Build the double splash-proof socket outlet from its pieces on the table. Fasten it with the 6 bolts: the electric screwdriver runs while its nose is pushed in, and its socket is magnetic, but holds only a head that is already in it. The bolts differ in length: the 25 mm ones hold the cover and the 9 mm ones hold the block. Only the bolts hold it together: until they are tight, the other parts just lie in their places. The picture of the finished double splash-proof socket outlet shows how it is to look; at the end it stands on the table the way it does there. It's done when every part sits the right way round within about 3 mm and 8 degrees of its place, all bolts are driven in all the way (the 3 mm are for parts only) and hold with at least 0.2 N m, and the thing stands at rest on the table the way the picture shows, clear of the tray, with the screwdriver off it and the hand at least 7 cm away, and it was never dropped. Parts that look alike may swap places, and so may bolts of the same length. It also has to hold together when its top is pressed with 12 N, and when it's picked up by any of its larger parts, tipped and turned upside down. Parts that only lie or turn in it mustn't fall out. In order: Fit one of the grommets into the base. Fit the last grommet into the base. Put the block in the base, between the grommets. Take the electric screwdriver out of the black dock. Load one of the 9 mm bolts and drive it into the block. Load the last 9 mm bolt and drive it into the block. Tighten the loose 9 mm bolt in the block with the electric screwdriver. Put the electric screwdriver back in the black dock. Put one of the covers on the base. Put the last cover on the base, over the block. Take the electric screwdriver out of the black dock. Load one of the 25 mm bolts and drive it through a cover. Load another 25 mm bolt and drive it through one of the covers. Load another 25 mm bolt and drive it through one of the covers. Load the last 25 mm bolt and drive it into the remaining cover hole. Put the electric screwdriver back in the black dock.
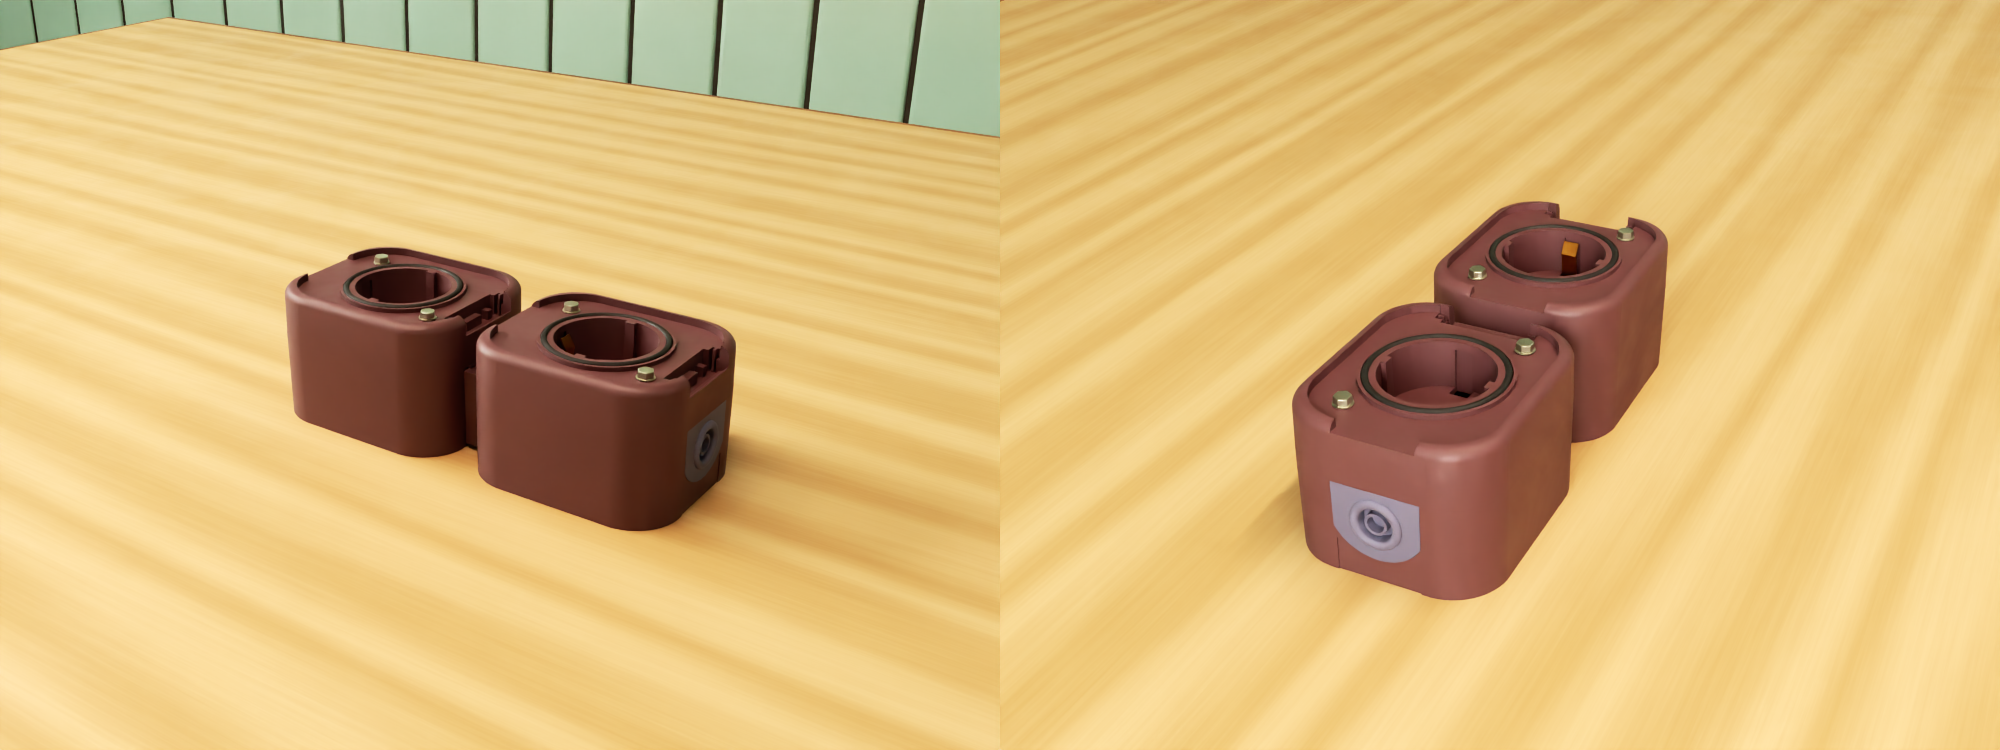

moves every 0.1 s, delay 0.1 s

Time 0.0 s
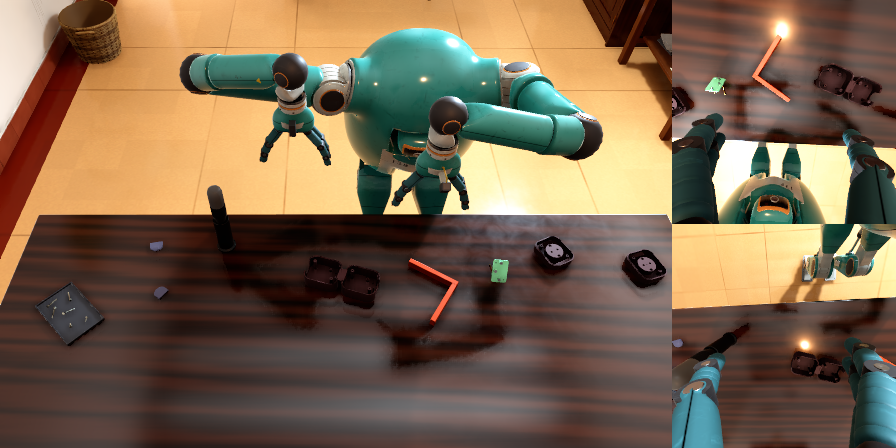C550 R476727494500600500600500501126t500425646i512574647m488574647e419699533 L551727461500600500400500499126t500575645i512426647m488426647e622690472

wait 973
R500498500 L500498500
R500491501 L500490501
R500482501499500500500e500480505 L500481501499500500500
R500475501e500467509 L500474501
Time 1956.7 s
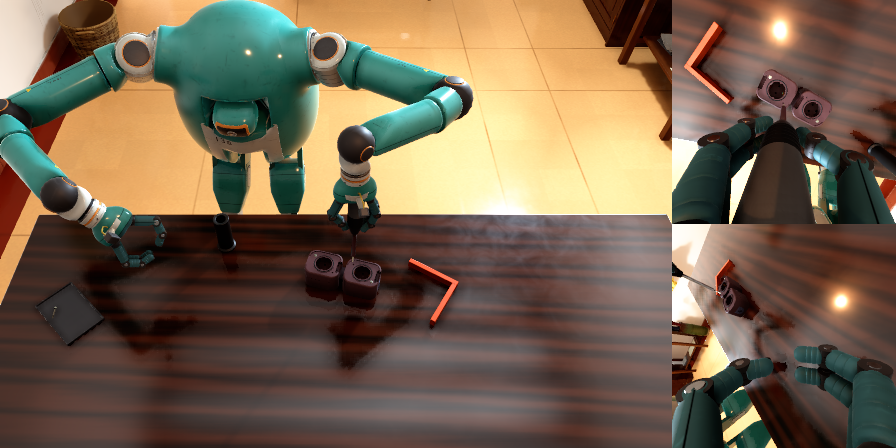C550 R400754446570571493439554443020t500481630i512518631m488518630e312712508 L510739454501600500402501483024t500520645i512480647m488478647e562693505

hold
hold
hold
hold
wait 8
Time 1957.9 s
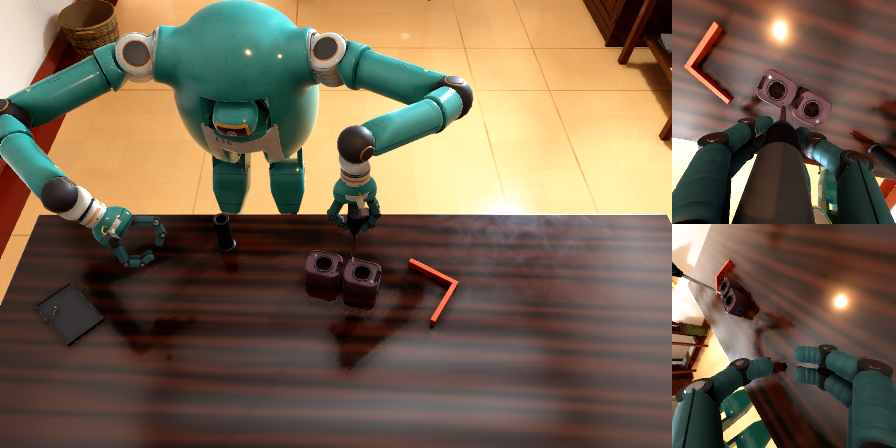C550 R400754446570571493439554443020t500481630i512518631m488518630e312712508 L510739454501600500402501483024t500520645i512480647m488478647e562693505

hold
hold
hold
hold
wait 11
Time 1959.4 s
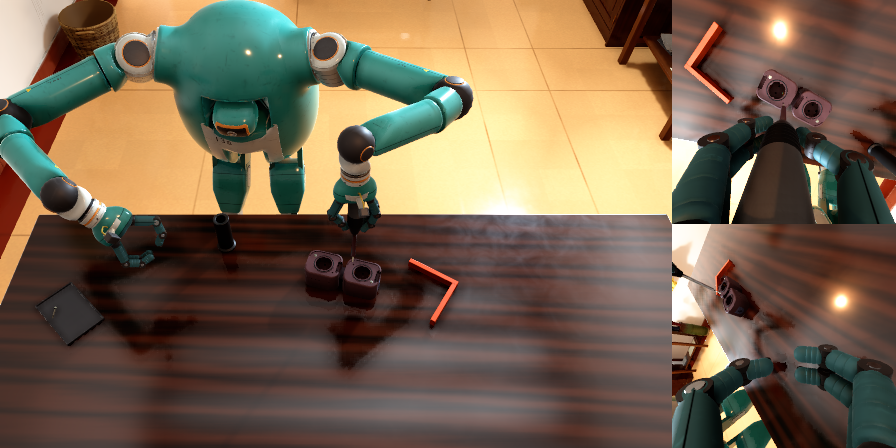C550 R400754446570571493439554443020t500481630i512518631m488518630e312712508 L510739454501600500402501483024t500520645i512480647m488478647e562693505

L500499500
L501500499
L502501498
L502502499
L501503500
L500503500
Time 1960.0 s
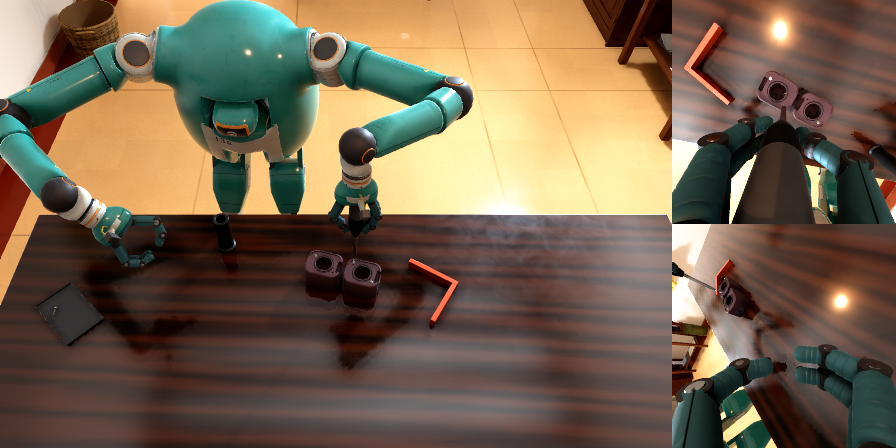C550 R400754446570571493439554443020t500481630i512518631m488518630e312712508 L510740454501600500402501483024t500520645i512480647m488478647e562693505

L499503500
L499503500
L500503500
hold
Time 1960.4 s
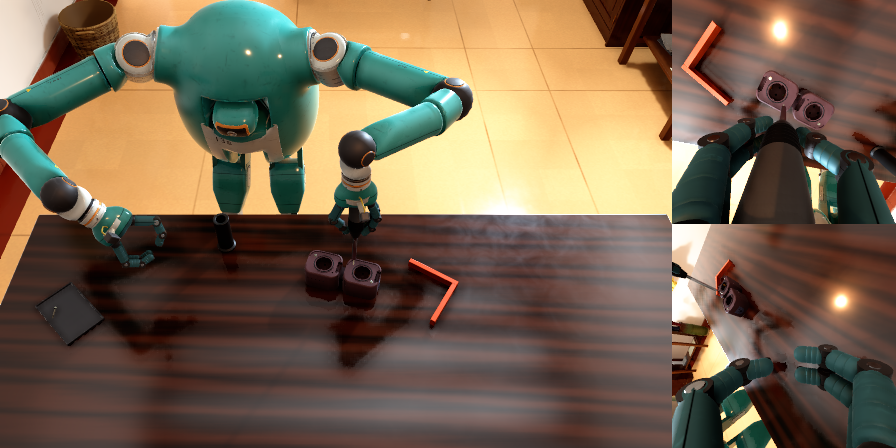C550 R400754446570571493439554443020t500481630i512518631m488518630e312712508 L510742454501600500402501483024t500520645i512480647m488478647e562694505

L500500500
hold
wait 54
L500500500
L500503500
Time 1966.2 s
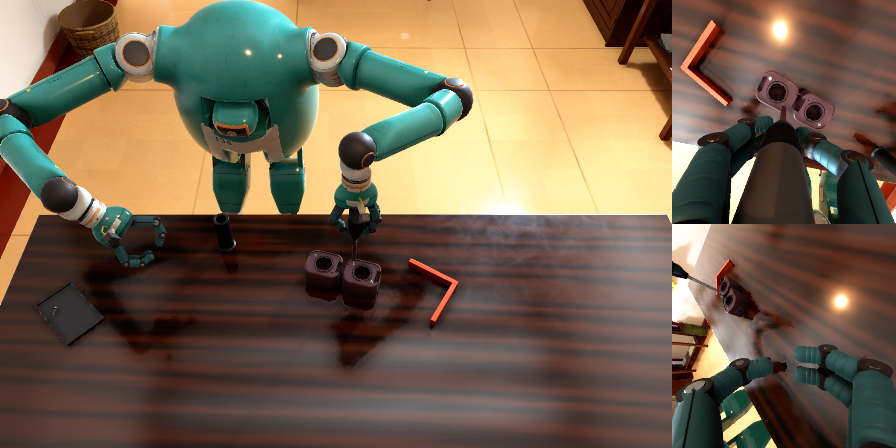C550 R400754446570571493439554443020t500481630i512518631m488518630e312712508 L510743453501600500402501483024t500520645i512480647m488478647e562694505

L500505500
L499505500
L499504500
L500504500
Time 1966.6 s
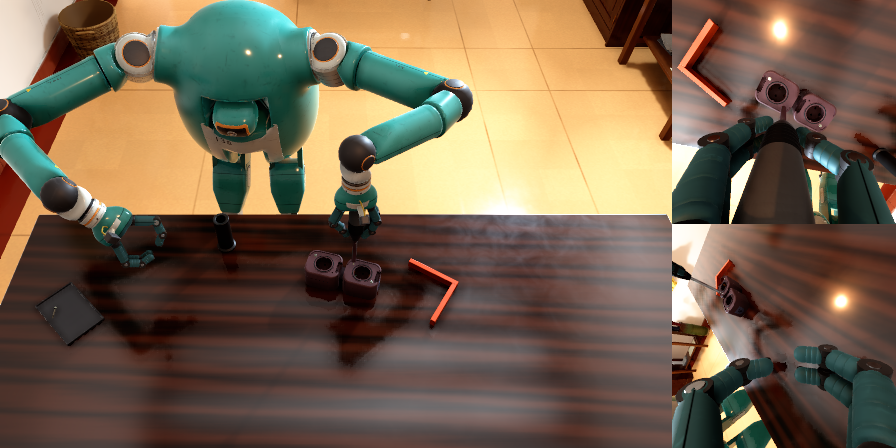C550 R400754446570571493439554443020t500481630i512518631m488518630e312712508 L510745453501600500402501483024t500520645i512480647m488478647e562695505

L500505500t500490496i500508498m500510497
Lt500499500i500501500m500501500
L500502500t500501500i500499500m500499500
Lt500502500i500498500m500498500
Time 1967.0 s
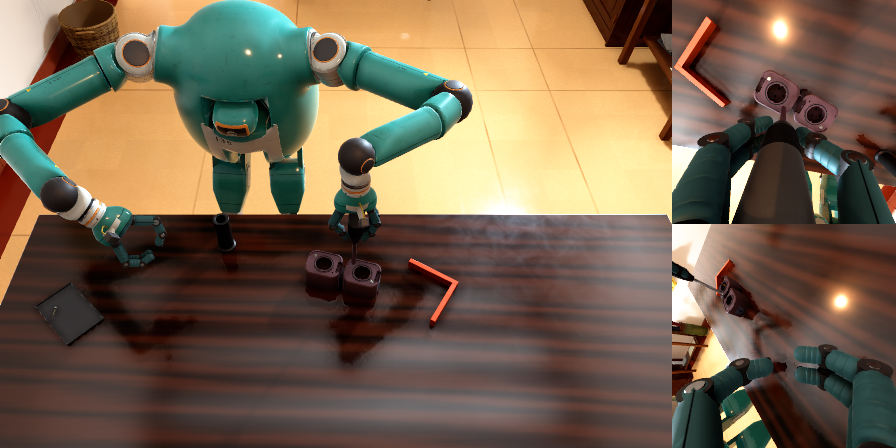C550 R400754446570571493439554442020t500481630i512518631m488518630e312712508 L510746454501600500402501483026t500521645i512479647m488477647e563696505

R500500500 L499503500t500494498i500507498m500506498
Lt500486496i500513496m500513497
Lt500480493i500518494m500518495
hold
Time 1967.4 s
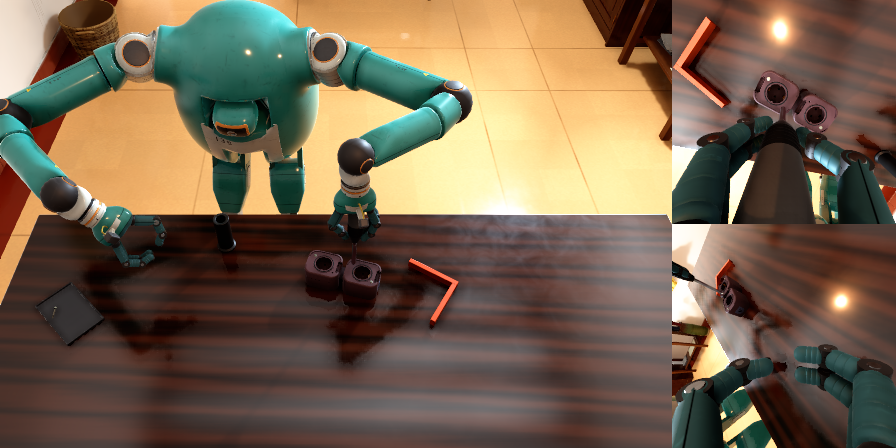C550 R400754446570571493439554443020t500481630i512518631m488518630e312712508 L510747453502600499402501483024t500520645i512480647m488477647e562696505

Lm500517494
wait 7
L500504500
L500507500
L500510500
L500511501
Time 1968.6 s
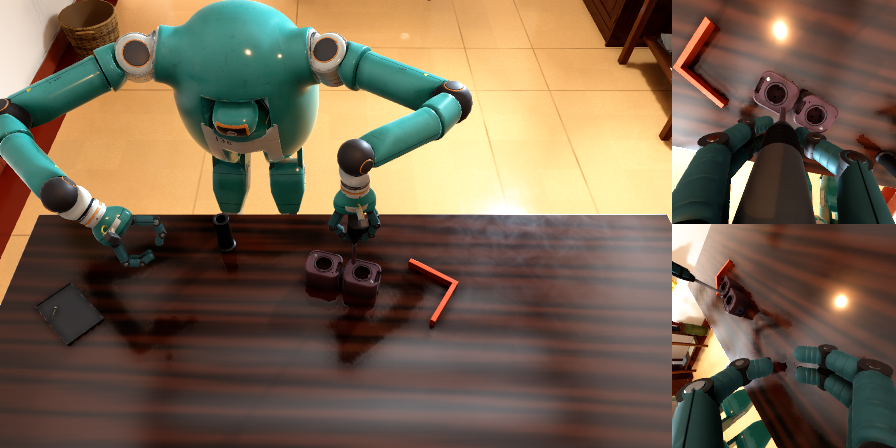C550 R399754446570571493439554443020t500481630i512518631m488518630e312712508 L510747453502600499402501483024t500519645i512480647m488477647e562696505

L500513501
L501516501m500516495
L501517501
L501518501t500483493
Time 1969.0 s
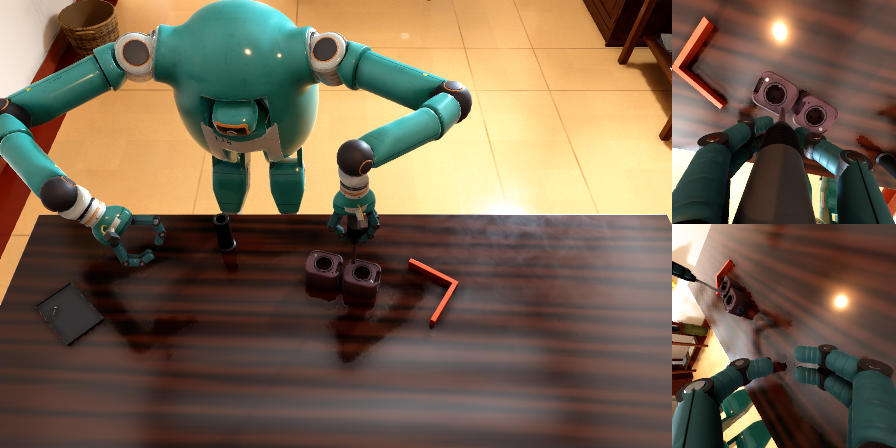C550 R399754446570571493439554442020t500481630i512518631m488518630e312712508 L509748453501600498402501483023t500519645i512480647m488477646e563697505

L502519501
hold
hold
L502519501
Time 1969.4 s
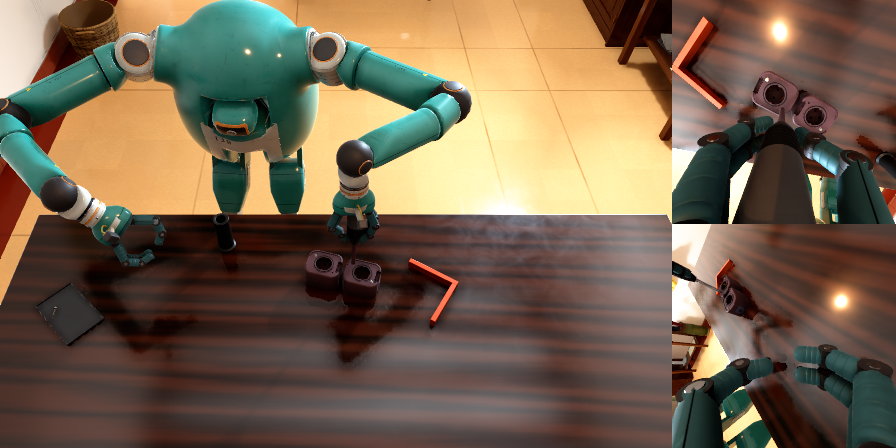C550 R399754446570571493439554443020t500481630i512518631m488518630e312712508 L509748453502600499402501483023t500519645i512480647m488477646e562697505

hold
hold
hold
L502519501
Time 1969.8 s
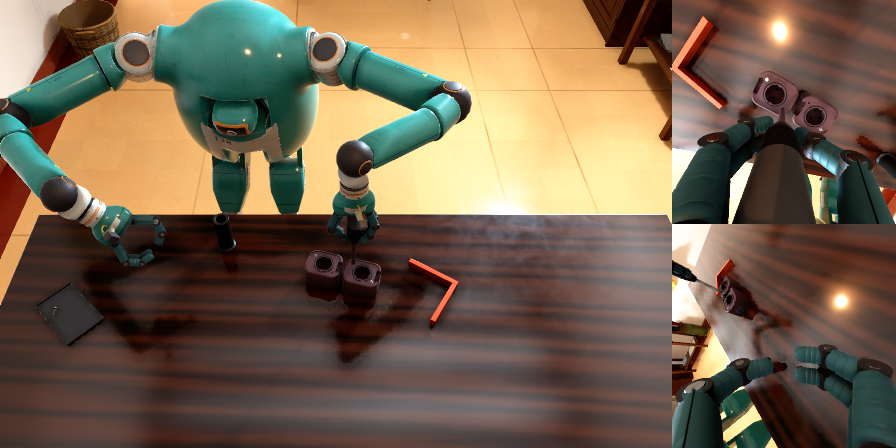C550 R399754446570571493439554443020t500481630i512518631m488518630e312712508 L509748453502600499402501483023t500519645i512480647m488477646e562697505

hold
L502519501
hold
L502520501
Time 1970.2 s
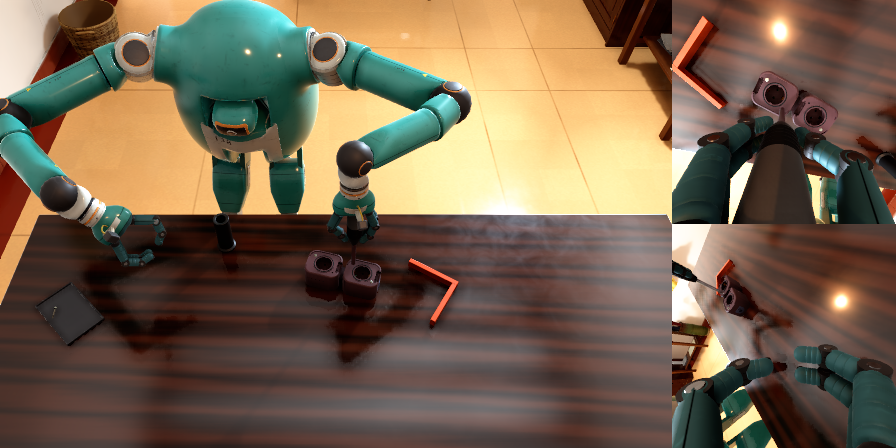C550 R399754446570571493439554442020t500481630i512518631m488518630e312712508 L509748453502600499402501483023t500519645i512480647m488477646e562697505

hold
hold
hold
hold
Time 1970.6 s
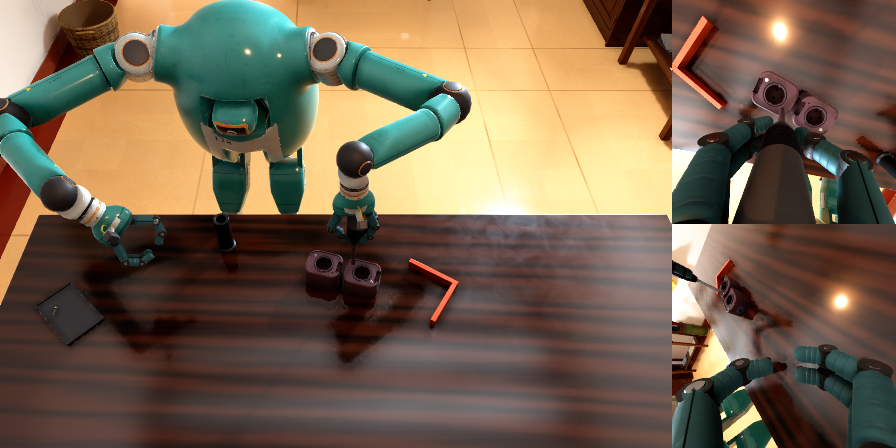C550 R399754446570571493439554442020t500481630i512518631m488518630e312712508 L509749453502600499402501483023t500519645i512480647m488477646e562697505

hold
hold
L502520501
hold
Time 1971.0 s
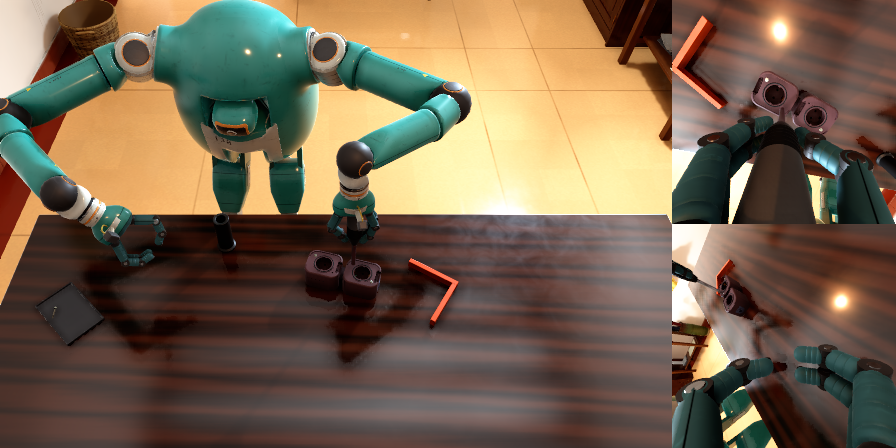C550 R399754446570571493439554442020t500481630i512518631m488518630e312712508 L509749453502600499402501483023t500519645i512480647m488477646e562697505

hold
hold
L502520501
hold
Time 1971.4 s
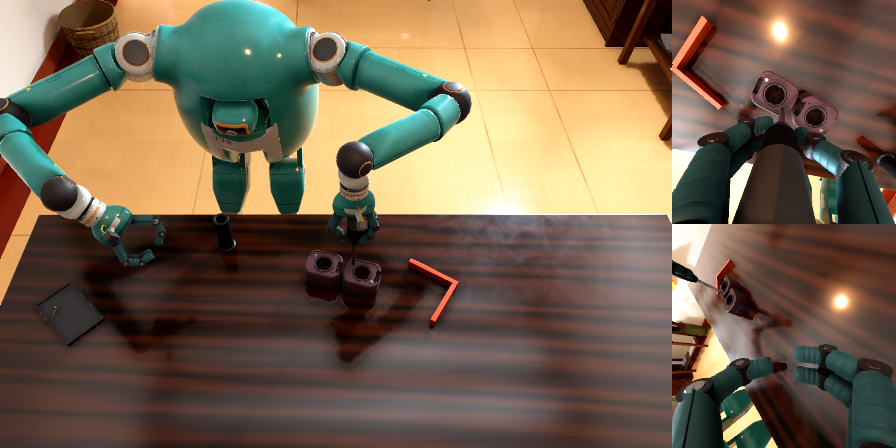C550 R399754446570571493439554442020t500481630i512518631m488518630e312712508 L509749453502600499402501483023t500519645i512480647m488477646e562697505

hold
L502520501
hold
L502520501
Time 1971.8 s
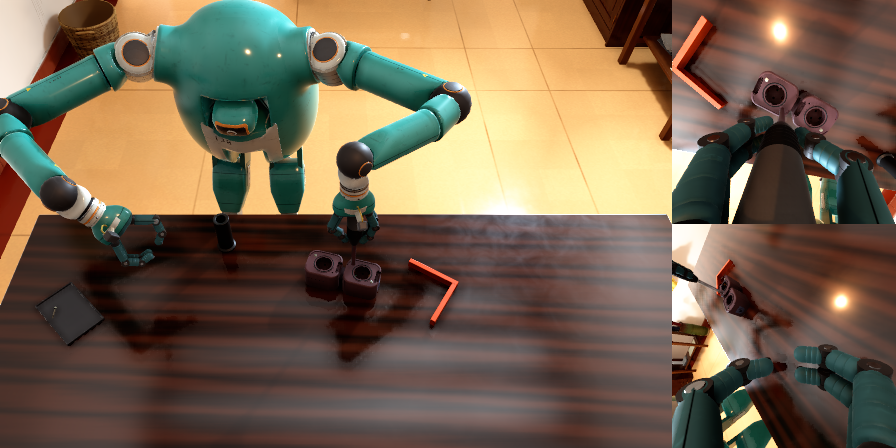C550 R399754446570571493439554442020t500481630i512518631m488518630e312712508 L509749453502600499402501483023t500519645i512480647m488477646e562697505

hold
L502520501
hold
L502520501
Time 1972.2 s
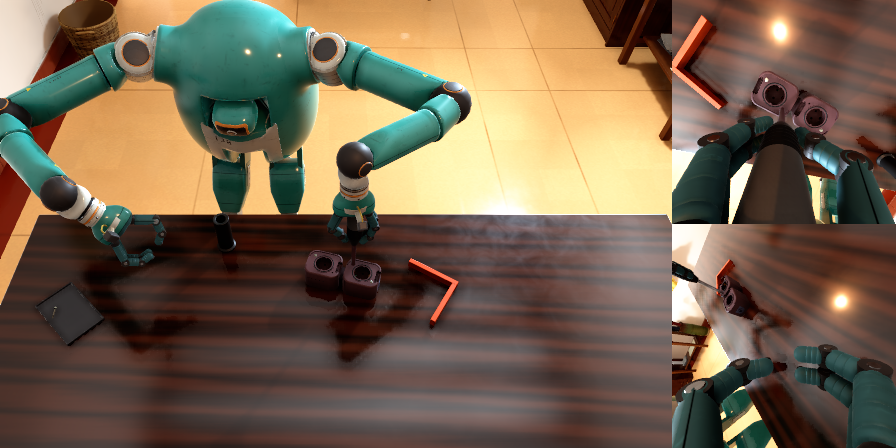C550 R399754446570571493439554442020t500481630i512518631m488518630e312712508 L509749453502600499402501483023t500519645i512480647m488477646e562698505

L502521501
hold
L502520501
hold
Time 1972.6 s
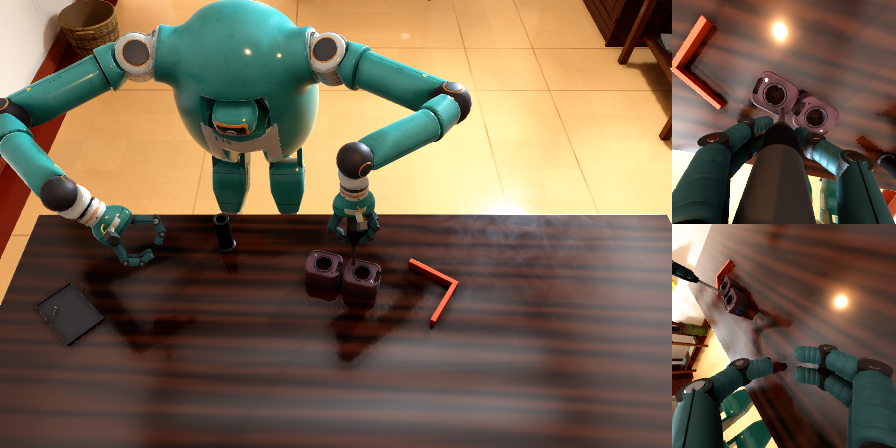C550 R399754446570571493439554442020t500481630i512518631m488518630e312712508 L509749453502600498402501483023t500519645i512480647m488477646e562698505

L502520501
hold
L502520501
hold
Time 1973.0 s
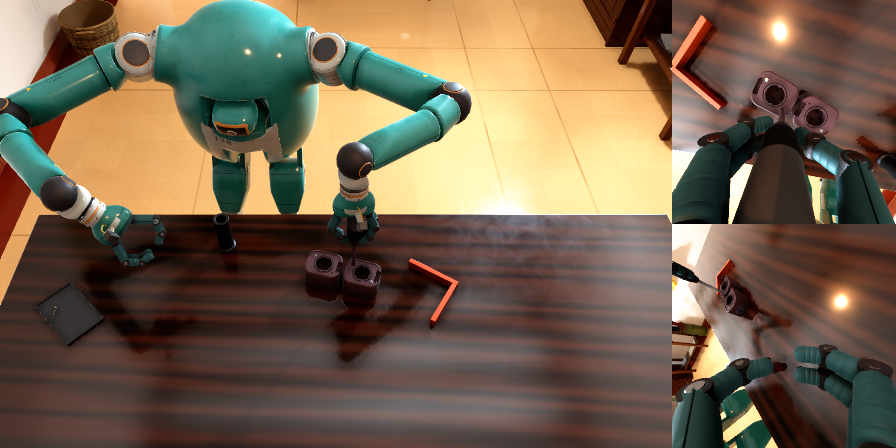C550 R399754446570571493439554442020t500481630i512518631m488518630e312712508 L509750453502600499402501483023t500519645i512480647m488477647e562698505

hold
hold
Le499538500
hold
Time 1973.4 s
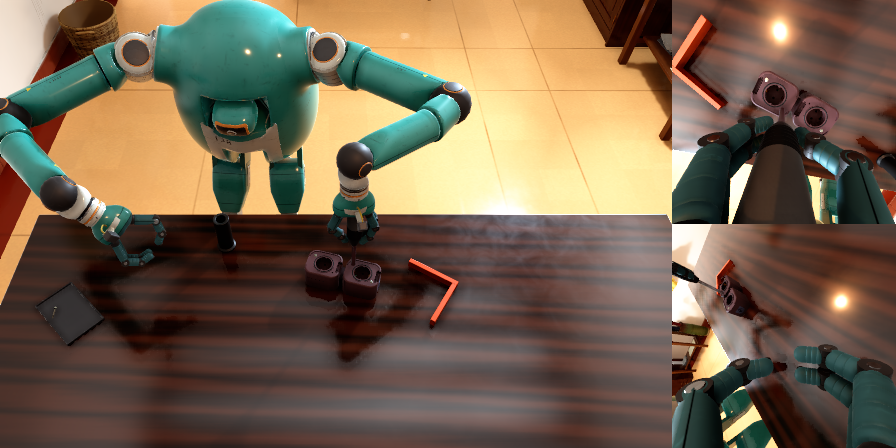C550 R399754446570571493439554442020t500481630i512518631m488518630e312712508 L509750453502600499402501483023t500519645i512480647m488477647e562698505

hold
L502516501
L502511501
L502507500
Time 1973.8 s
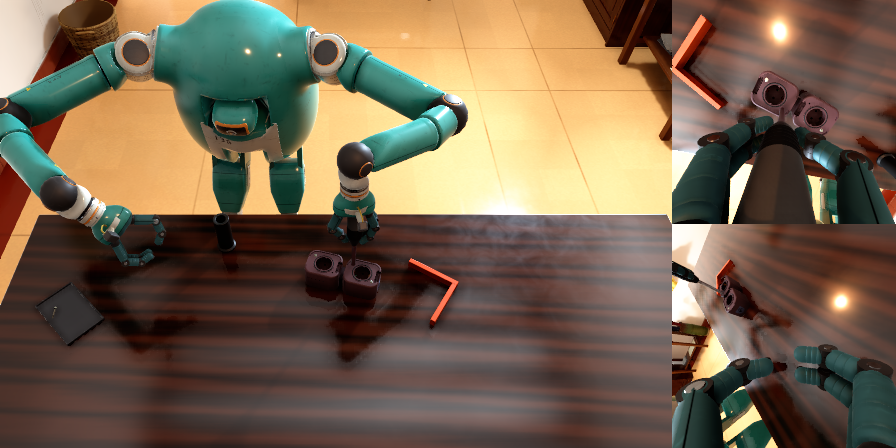C550 R399754446570571493439554442020t500481630i512518631m488518630e312712508 L509750453501600499402501483023t500519644i512480647m488477647e562705504

L502505501
L502504501
hold
hold
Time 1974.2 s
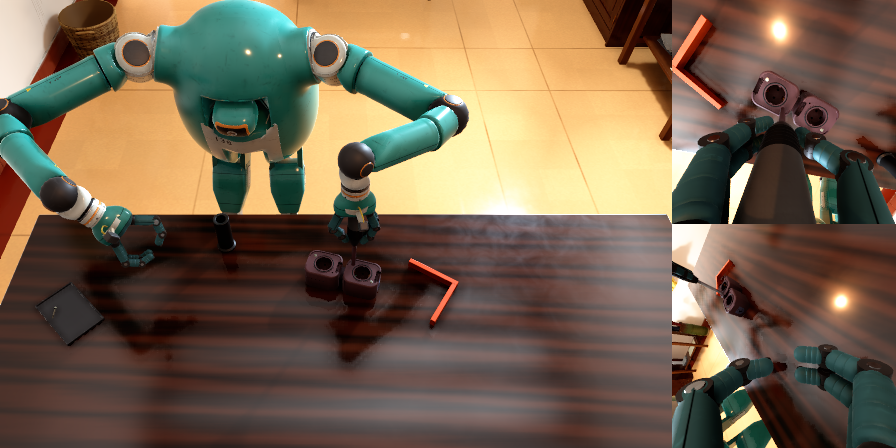C550 R399754446570571493439554442020t500481630i512518631m488518630e312712508 L510749453501600499401501483023t500519645i512481647m488477647e562705504

L501505501
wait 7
L501504501
L501501501
L502499501501500501500
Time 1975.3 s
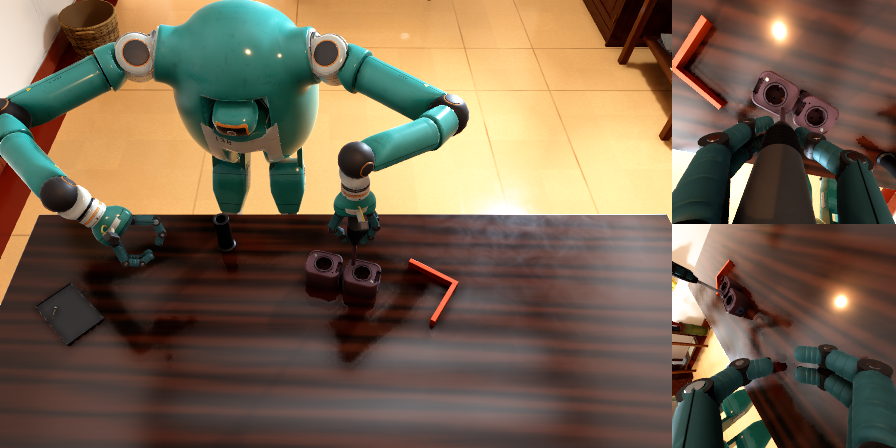C550 R399754446570571493439554442020t500481630i512518631m488518630e312712508 L510749453501600499402501483023t500519645i512481647m488477647e562705505

L507500500501500505500
L512502500502500509500
L517503500502500513500
L519504499502500516500
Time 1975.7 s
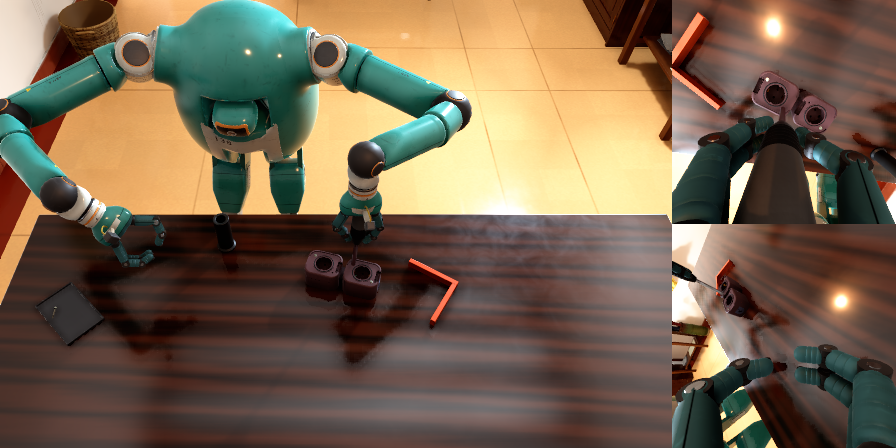C550 R399754446570571493439554442020t500481630i512518631m488518630e312712508 L512748453494600500402494483024t500519645i512481647m488477647e565704508

L520506499502500517500
R500501500 L519506500502501516500t500482492
L518507499502500515500
L514506499502500512500
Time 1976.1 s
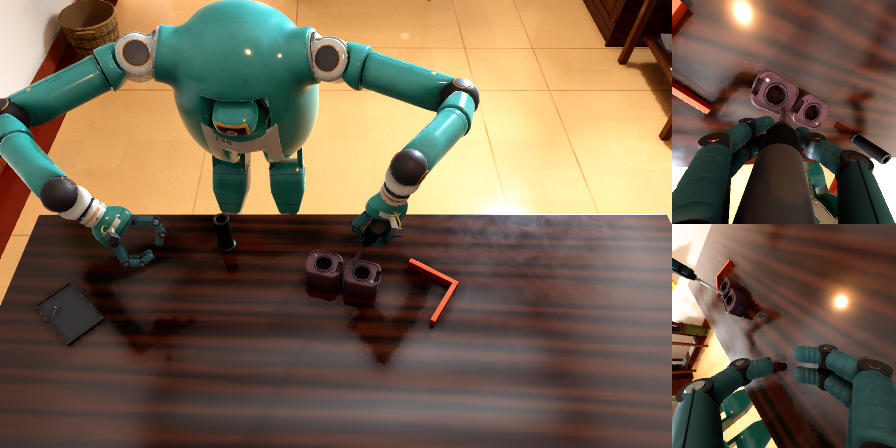C550 R399754446570571493439554442020t500481630i512518631m488518630e312712508 L520749453469595502406470483024t500520645i512481647m488477647e570703518

L508503500501500507500
L503499500501500503500
L501496500
L500494500
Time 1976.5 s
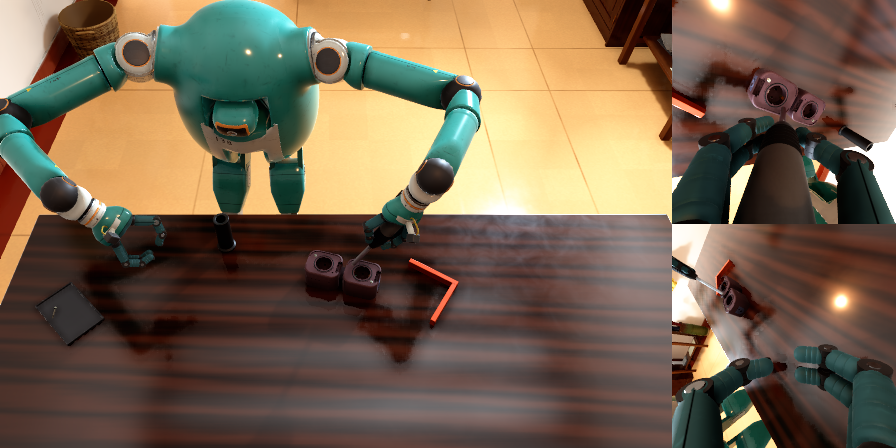C550 R400754446570571493439554443020t500481630i512518631m488518630e312712508 L523751452457590503411458482024t500520645i512481647m488477647e572704521

hold
hold
hold
hold
hold
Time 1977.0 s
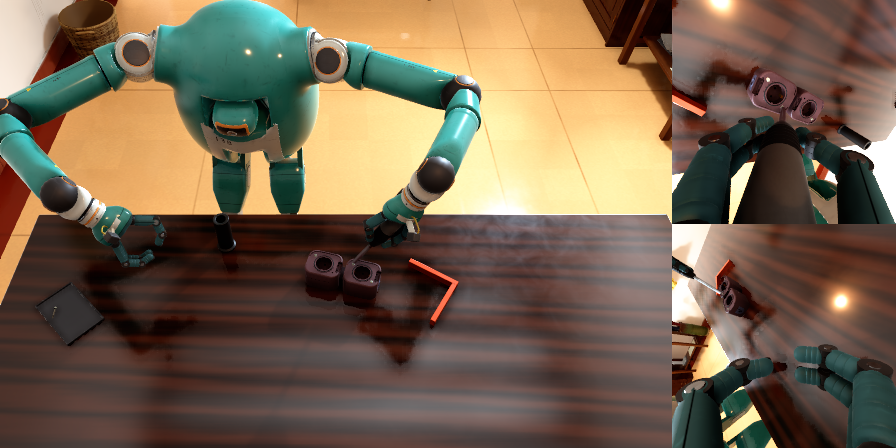C550 R399754446570571493439554443020t500481630i512518631m488518630e312712508 L523749452457590504411459482024t500520645i512481647m488477647e571704521

hold
hold
hold
hold
hold
hold
hold
hold
hold
hold
hold
hold
hold
hold
hold
hold
hold
hold
hold
hold
Li500515494
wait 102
Li500515495
hold
hold
hold
hold
hold
hold
hold
hold
hold
hold
hold
hold
hold
Li500515494
hold
hold
hold
hold
hold
hold
hold
hold
hold
hold
hold
hold
hold
hold
hold
hold
hold
hold
hold
hold
hold
hold
hold
hold
hold
hold
hold
hold
hold
hold
hold
hold
hold
hold
hold
hold
hold
hold
hold
R500500500501501500500 L500497501
R499498500504504500500 L500486502499500500500
R498496500507509501500t500501500i500499500m500499500 L500477503498499500500
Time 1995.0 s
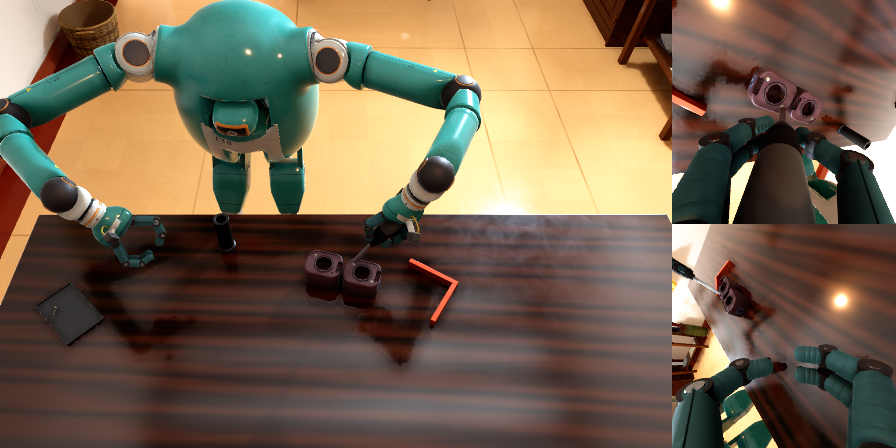C550 R399754446570572493438555444020t500481630i512518631m488518630e312712508 L523749452457590504411459482024t500520645i512481647m488477647e571704521

R496494499514517503500 L500482502
R494493498520523504500m500499500 L500493501
R491494497523527505500t500501500m500499500 L500498500
R488496496524529505500
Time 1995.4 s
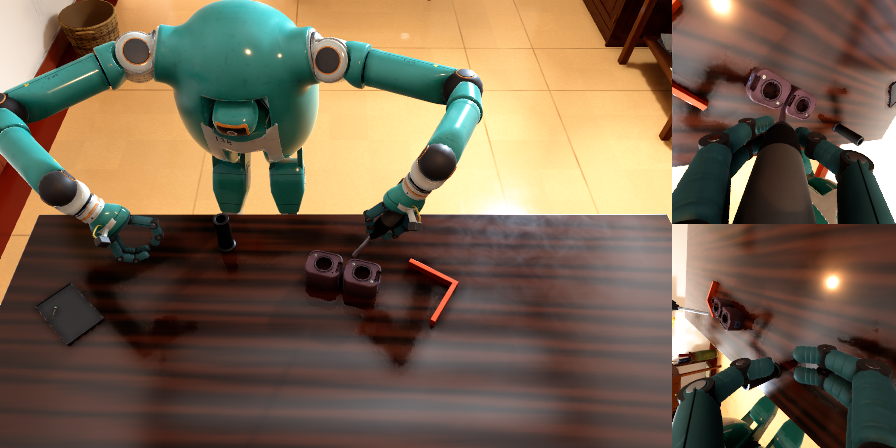C550 R397752445564576492424561477018t500482630i512517631m488517630e312708507 L523743453457590502411458482024t500520645i512481647m488477647e572701522

R483498495523531505500t500502499i500498499m500498500
R479500494522531505500t500504498i500496498m500497499e500484500
R476501493521532505500t500506497i500494498m500495498
R474503491520533505500i500496498m500497498
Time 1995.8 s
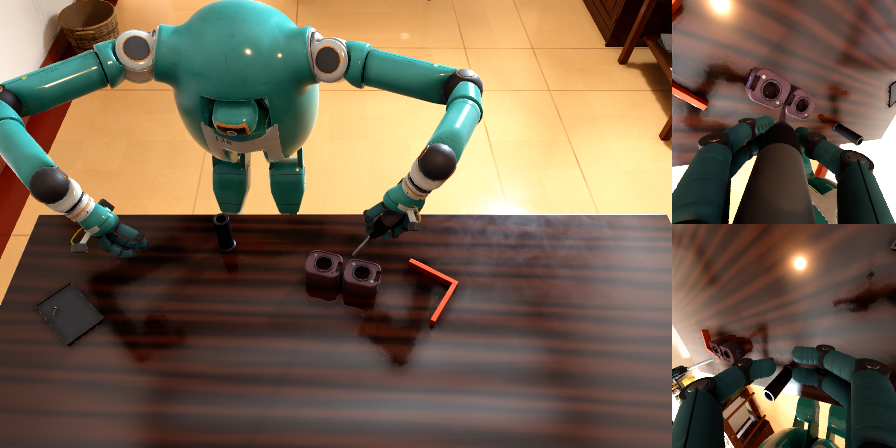C550 R389751443555583492423554535013t500484628i512514630m488515630e312702507 L523742453457590502411458482024t500520645i512481647m488477647e572700522

R473507492519533505500t500504499i500496499m500496499
R472508492518533505500t500501500i500499500m500499500
R470509491517534505500t500501500i500499500m500499500
R469510490517534505500t500497502i500502502m500502502
